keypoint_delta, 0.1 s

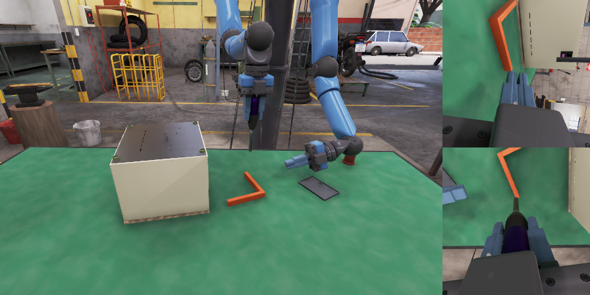R 102 237 678, 0 100 0, -99 0 -17, 31. L 241 413 673, -95 28 -12, -30 -92 24, 3. Base. Camera 492, 0 46 89, 100 -1 0

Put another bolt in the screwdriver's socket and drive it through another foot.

R500499500490500499510500502 L479511519501464469495476484 B500500500
